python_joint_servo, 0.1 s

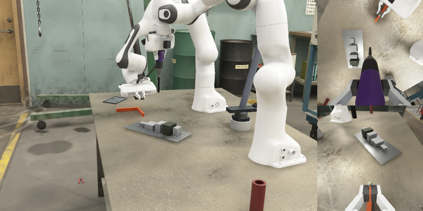R joints -13 20 -1 140 60 73 19, 445 -302 861, -14 89 -44, 99 16 0, 3. L joints 48 10 11 104 -2 66 11, 382 -157 1104, 1 -1 -100, -75 -66 0, 37. Camera 793 1524 1346, -23 -93 -27, -97 23 1
right.servo_j([-0.222, 0.355, -0.021, 2.448, 1.055, 1.272, 0.327])
right.gripper.move(0.003)
left.servo_j([0.837, 0.176, 0.188, 1.818, -0.037, 1.144, 0.190])
left.gripper.move(0.037)

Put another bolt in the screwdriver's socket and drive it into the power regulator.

right.servo_j([-0.232, 0.389, 0.031, 2.480, 1.139, 1.387, 0.271])
right.gripper.move(0.006)
left.servo_j([0.837, 0.175, 0.189, 1.816, -0.037, 1.147, 0.190])
left.gripper.move(0.000)
